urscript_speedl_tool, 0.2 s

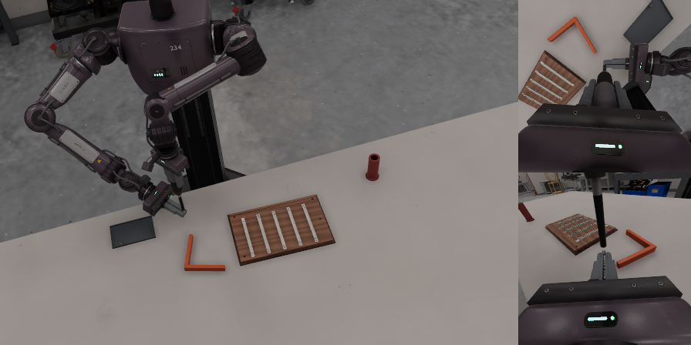R -361 1485 1157, 84 28 -46, -48 1 -88, 2. L -353 1314 1150, -1 100 -1, -78 0 62, 31. Base. Camera 2324, -5 75 66, 100 7 0

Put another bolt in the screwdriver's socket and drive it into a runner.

speedl(in_tool([0.000, 0.000, 0.000, 0.00, 0.00, 0.00]), a=5) # right
rq_move(254) # right
speedl(in_tool([0.001, -0.007, 0.025, 0.00, 0.00, 0.00]), a=5) # left
rq_move(255) # left
set_base([0.000, 0.000, 0.00])
